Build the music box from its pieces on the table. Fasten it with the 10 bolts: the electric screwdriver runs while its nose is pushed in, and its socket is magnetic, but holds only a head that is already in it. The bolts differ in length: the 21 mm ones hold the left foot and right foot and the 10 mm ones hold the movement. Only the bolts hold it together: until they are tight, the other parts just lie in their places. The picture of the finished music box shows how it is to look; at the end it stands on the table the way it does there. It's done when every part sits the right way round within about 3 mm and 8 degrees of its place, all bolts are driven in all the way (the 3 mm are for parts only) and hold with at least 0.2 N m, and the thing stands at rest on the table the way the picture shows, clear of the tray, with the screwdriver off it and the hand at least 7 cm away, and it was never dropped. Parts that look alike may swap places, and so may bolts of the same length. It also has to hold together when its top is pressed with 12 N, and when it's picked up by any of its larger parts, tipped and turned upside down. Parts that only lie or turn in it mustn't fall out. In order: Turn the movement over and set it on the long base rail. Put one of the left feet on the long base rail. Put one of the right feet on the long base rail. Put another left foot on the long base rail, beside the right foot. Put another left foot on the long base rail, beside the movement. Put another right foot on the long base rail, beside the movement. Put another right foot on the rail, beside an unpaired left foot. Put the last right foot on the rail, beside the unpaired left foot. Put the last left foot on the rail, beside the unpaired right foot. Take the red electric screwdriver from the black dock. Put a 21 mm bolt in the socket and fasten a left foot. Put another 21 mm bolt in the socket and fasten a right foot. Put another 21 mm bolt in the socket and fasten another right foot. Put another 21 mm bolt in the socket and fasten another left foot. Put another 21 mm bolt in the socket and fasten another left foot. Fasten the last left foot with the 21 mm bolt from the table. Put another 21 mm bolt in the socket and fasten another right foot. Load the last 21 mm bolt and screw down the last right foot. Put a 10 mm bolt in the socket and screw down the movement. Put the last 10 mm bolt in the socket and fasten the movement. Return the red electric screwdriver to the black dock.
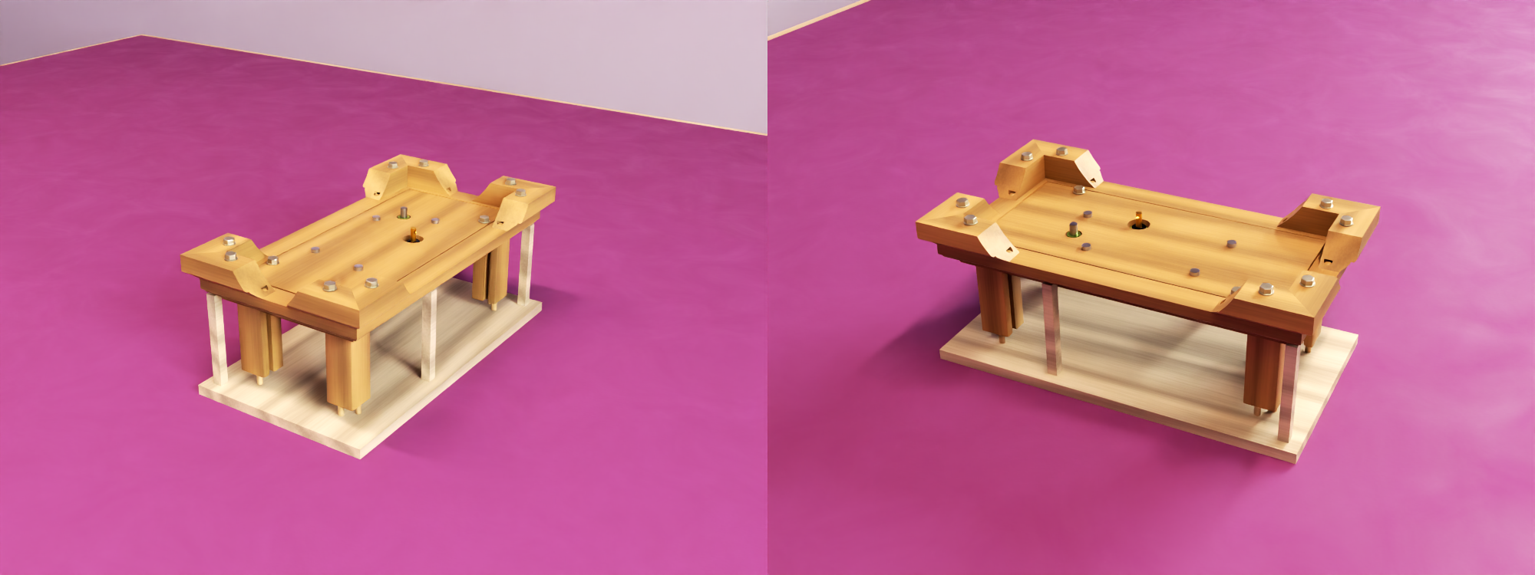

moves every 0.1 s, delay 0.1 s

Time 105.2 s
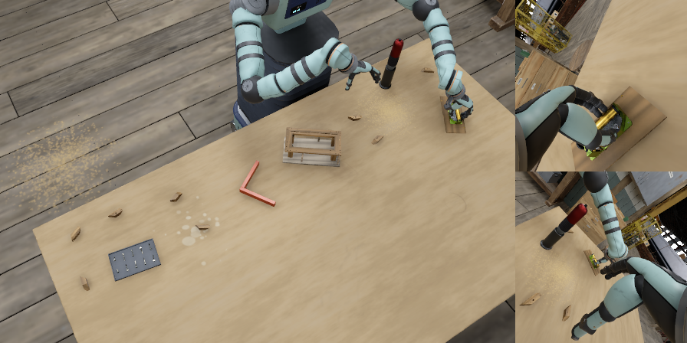C559 R590813523513599491596489528081t513490603i520589604m505590605e501811516 L690867533493600504400493502029t513478603i520437605m505437605e654802602

L500499501500500500500t500491499i499507499m500506499
Lt500490499
Lt500489497i499508498m500506498
Lt501485496i500509498m500507498
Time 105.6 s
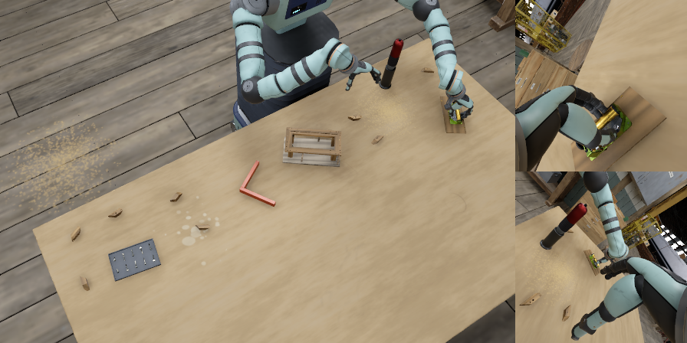C559 R591814523513599491596489527081t513490603i520589604m505590605e502811515 L690867532492600504400492502027t513478604i519439605m506439605e654802602

Lt501484496m499508498
L499499502t501483495i499509498
Lt501482495i499510498m499508498
Lt502480494i499511498m500509497
Lm500510497
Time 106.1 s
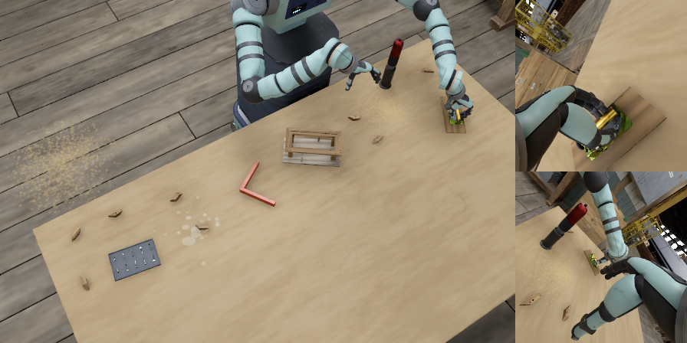C559 R590813523513599491596489527081t513490603i520589604m505590605e501811515 L690867532493600504400493502026t513478604i520440605m505439605e655802602

Lt502478492i499512497
Lt502477492i499513497m500511496
Lt502476491
Lt502475491i498514496m499512496
hold
Lt502474490i498515496m499513496
Lt502472489
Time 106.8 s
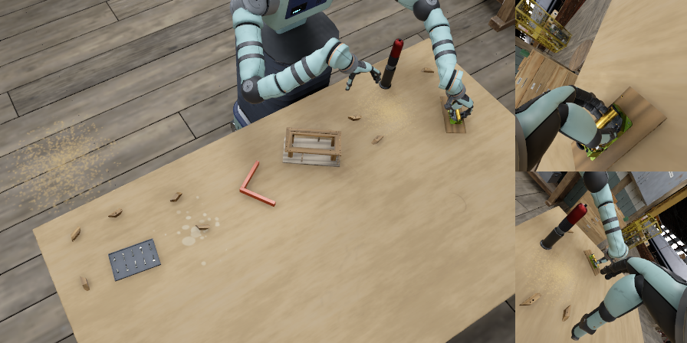C559 R590813523513599491596489527081t513490603i520589604m505590605e501811515 L690867533493600503400493501025t513478604i520440605m505440605e655802602

Lt503471488m500513495
Li498515496
Lt503470487i498516495m499514495
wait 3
Lt502480491i499513496m500512495
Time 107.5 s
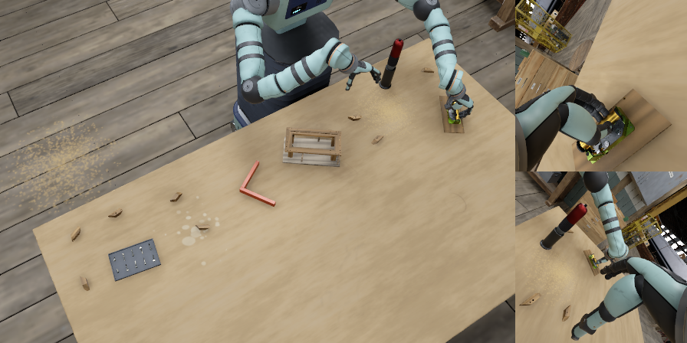C559 R590813523513599491596489527081t513490603i520589604m505590605e501811515 L690867533493600503400493502007t514465600i519446604m505445604e655802602

L499500501t501487495i499511497m500510496
Lt501492497i499508498m500508497
Lt500496499i499505499m500505499
Lt500501501i500502500m500502500
Lt500505502i500501500m500500501
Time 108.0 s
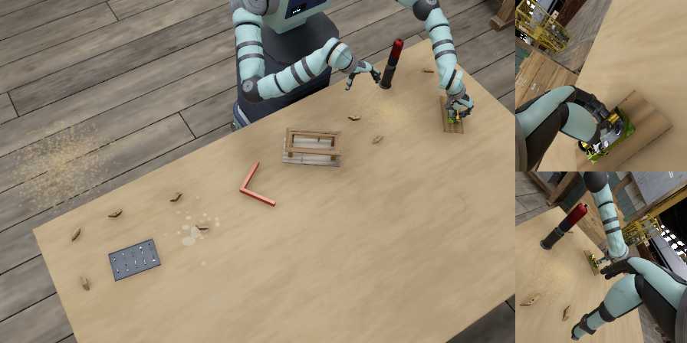C559 R590813523513599491596489527081t513490603i520589604m505590605e501811515 L690866533493600504400493502006t514466601i519447604m506446604e655801602

Li500501500
Lt500503501
Lt500500501i500502500m500501500
hold
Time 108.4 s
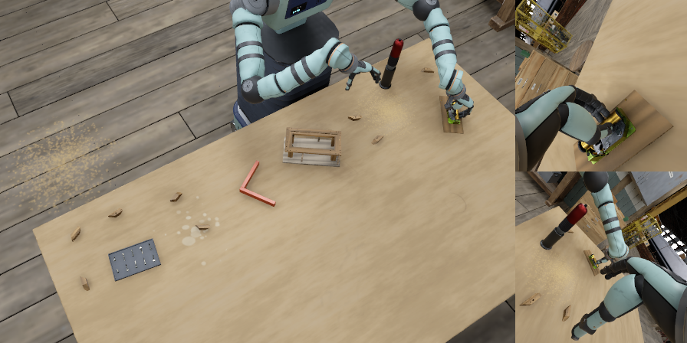C559 R590813523513599491596489527081t513490603i520589604m505590605e501811516 L690866532493600503400493502010t514468602i520447605m506446605e655801602

hold
hold
Lm499502499
Lt501500500
hold
hold
Lm500501500
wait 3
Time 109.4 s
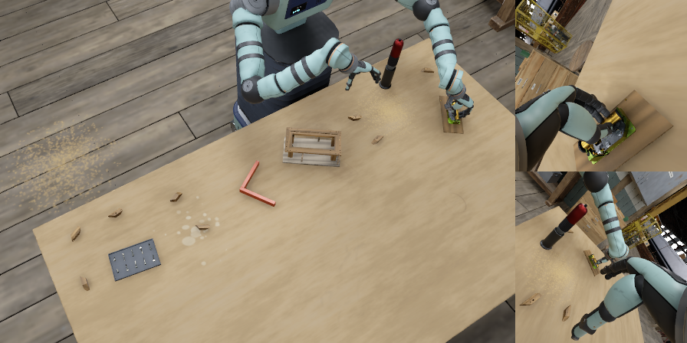C559 R590813523513599491596489527081t513490603i520589604m505590605e502811515 L690866532493600503400493502009t514468603i520447605m505446605e655801602

hold
hold
hold
hold
hold
hold
hold
hold
hold
hold
hold
hold
hold
hold
hold
hold
hold
hold
hold
Lt502499500
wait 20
L499501502t501500500m500501500
L499499502t501500500i500501500m500501500
L499497502t500501500i500499500m500499500
L499497502t500502500i500498500m500498500
Lt500503500i500497500m500497500
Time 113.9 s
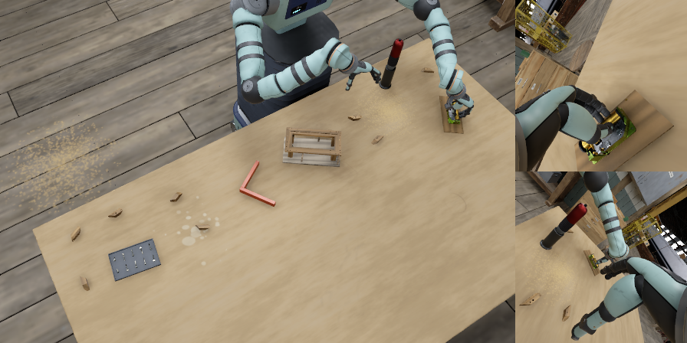C559 R591814523513599491596489527081t513490603i520589604m505590605e501811515 L690866533493600504400493502010t514469603i520446605m505446605e655801602

Lt500503500i500497500m500497500
R499499501 Lt499510501i500493500m500493500
Lt499517502i500488500m500488500
Lt499521501i500485500m500484500
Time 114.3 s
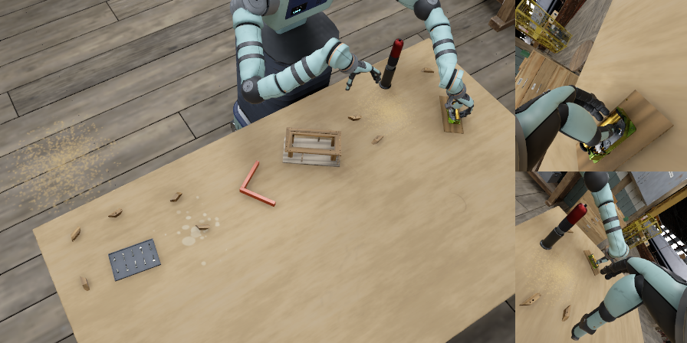C559 R590813523513599491596489527081t513490603i520589604m505590605e501811515 L690866533493600504400493502019t514473603i520442605m505441605e655801603

Lt499516501m500489500
Lt500510500i500494500
hold
Li500499500
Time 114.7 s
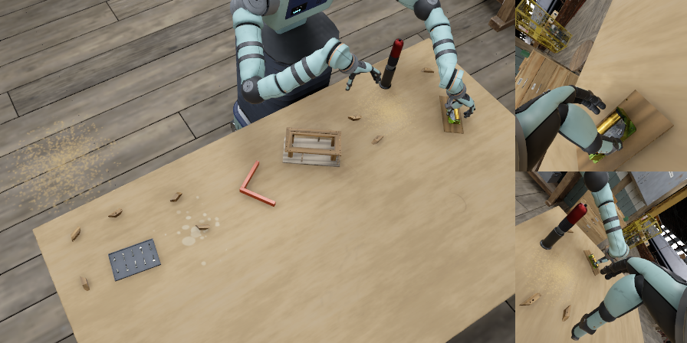C559 R591814523513599491596489527081t513490603i520589604m505590605e501811515 L690866533493600504400493502054t513493604i520428605m505427605e655801603

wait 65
Lt500499500m500501500
L497499502500502500500
L494501503500504499500t500498500i500501500
L494504503500504499500t500498500
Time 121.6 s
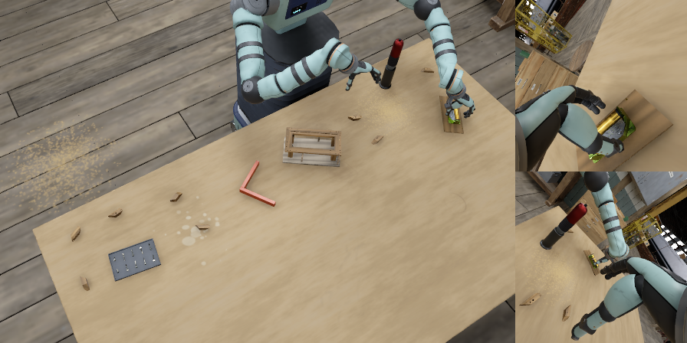C559 R590814523513599491596489527081t513490603i520589604m505590605e501811515 L690866533493600504400493503055t513495604i520427605m505427605e655801603

L496506502t500489500i500505500m500505500
L497505501t501478498i499511500m500511499
Lt502468492i499517498m500516497
Lt499507500i500498500m500498500
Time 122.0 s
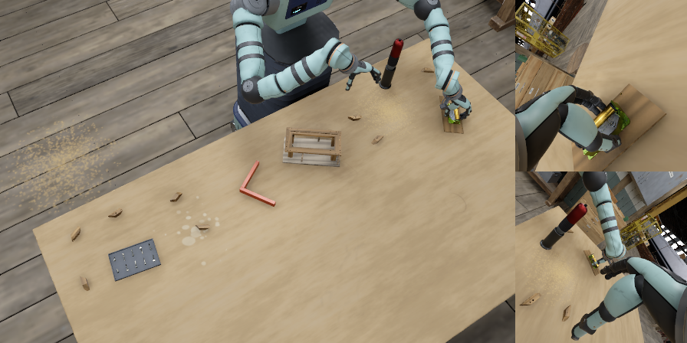C559 R591814523513599491596489527081t513490603i520589604m505590605e501811515 L688869533494600504400494506040t513484604i520432605m505432605e656803604

Lt499509501i501500500m500497501
Lt500492499i500506500m500505500
Lt502475494i499513498m500512498
Lt503467488i498517496m500516495
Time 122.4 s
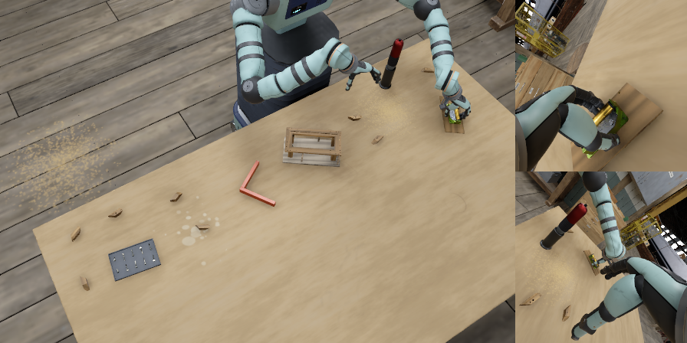C559 R590814523513599491596489527081t513490603i520589604m505590605e501811515 L688869533494600504400494506038t513485604i520434605m505435605e656803604

Lt503471489m500513496
Lt503470489i499519496m499514496
Lt503471489m499515495
hold
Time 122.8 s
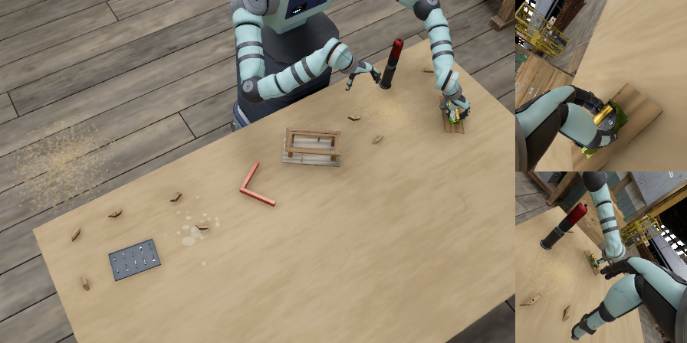C559 R590814523513599491596489527081t513490603i520589604m505590605e501811515 L688869533494600504400494506031t513480604i520434605m505438605e656803604

Lm500514495
L499497501
hold
hold
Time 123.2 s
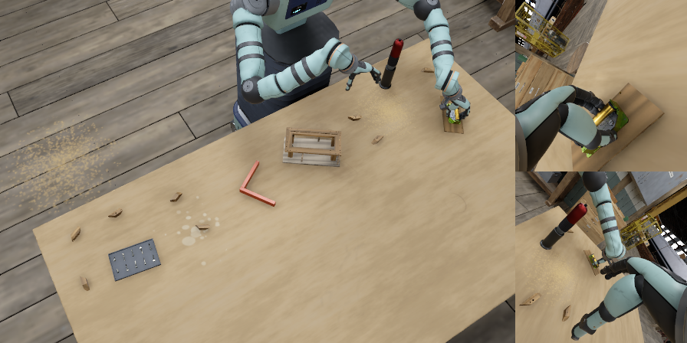C559 R591814523513599491596489527081t513490603i520589604m505590605e501811515 L688869533494600504400494506031t512480604i521435606m506438605e656803604

Lt504470488
hold
Lt505470488
hold
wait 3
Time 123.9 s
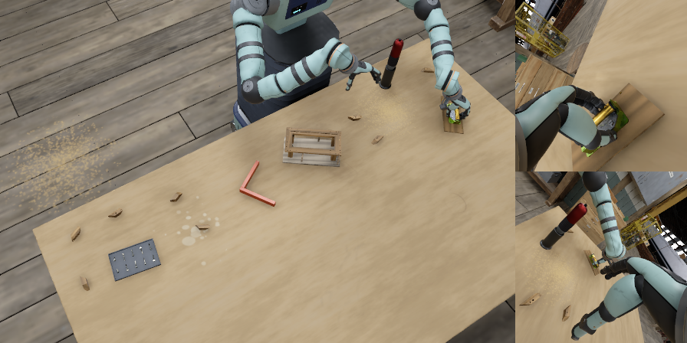C559 R591814523513599491596489527081t513490603i520589604m505590605e501811515 L688869533494600504400494506031t512480604i521435606m506438605e656802604

Li497519495
hold
Lt506471488
hold
hold
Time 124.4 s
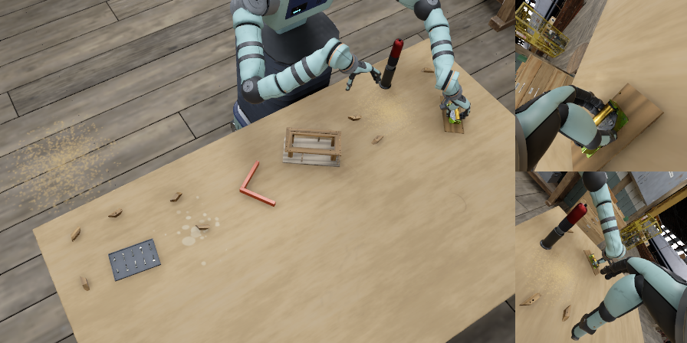C559 R591814523513599491596489527081t513490603i520589604m505590605e501811515 L688869533494600504400494506031t513480604i520435606m505438605e656802604

Lt504471489
Lt503471489
hold
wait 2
Lt502471489
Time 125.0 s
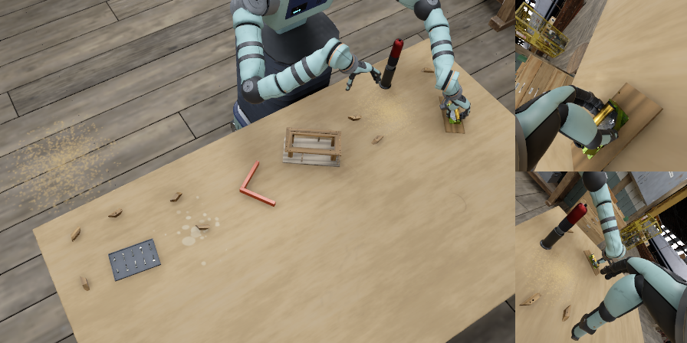C559 R591814523513599491596489527081t513490603i520589604m505590605e501811515 L688869533494600504400494506031t514480604i520434606m505438605e656802604

hold
hold
hold
hold
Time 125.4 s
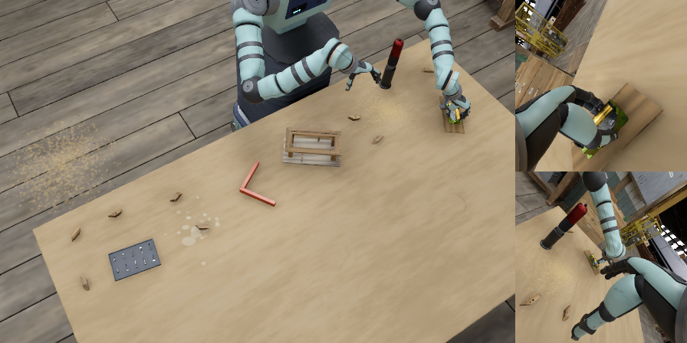C559 R591814523513599491596489527081t513490603i520589604m505590605e501811515 L688869533494600504400494506031t513480604i520434606m505438605e656802604

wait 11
Li499519495
hold
hold
hold
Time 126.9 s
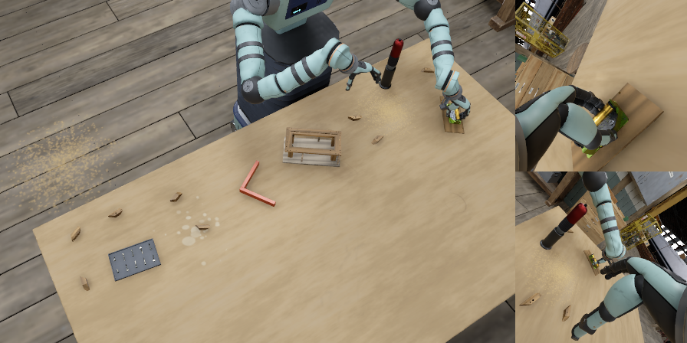C559 R591814523513599491596489527081t513490603i520589604m505590605e501811515 L688869533494600504400494506031t513480604i520435606m505438605e656802604

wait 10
Lt504471489
hold
hold
hold
hold
hold
hold
hold
hold
hold
Lt505471489
hold
hold
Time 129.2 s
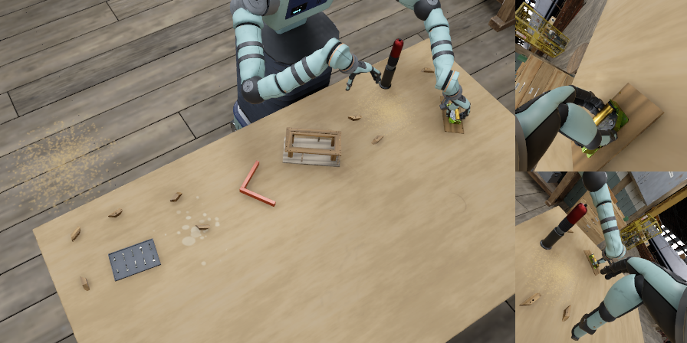C559 R591814523513599491596489527081t513490603i520589604m505590605e501811515 L688869533494600504400494506031t513480604i520435606m506438605e656802604

hold
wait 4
L499492501
L499485501
L499482501
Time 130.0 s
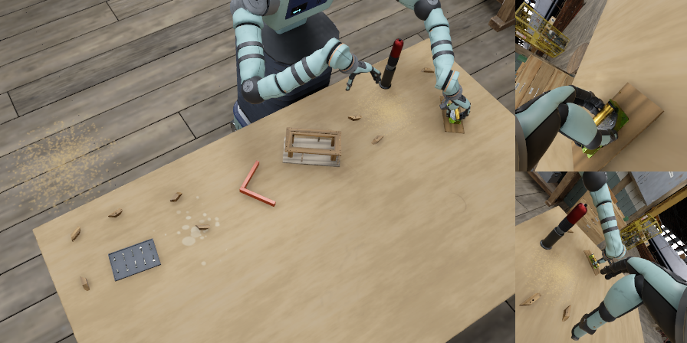C559 R591814523513599491596489527081t513490603i520589604m505590605e501811515 L688868533494600504400494506031t513480604i520434606m506438605e656802604

L499483502
hold
L499495502
L499497501
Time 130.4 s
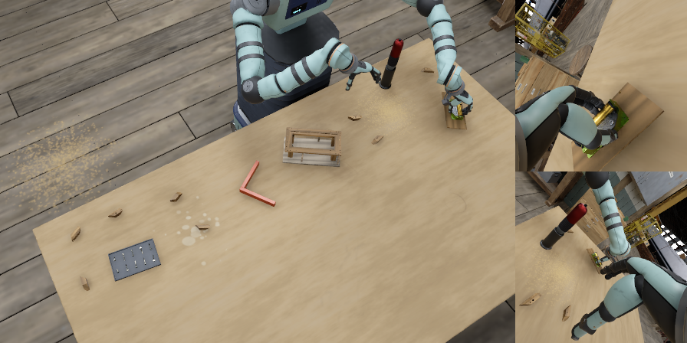C559 R591814523513599491596489527081t513490603i520589604m505590605e501811515 L688863533494600504400494506031t513480604i520434605m506438605e658799605

hold
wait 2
Lt503471489
hold
hold
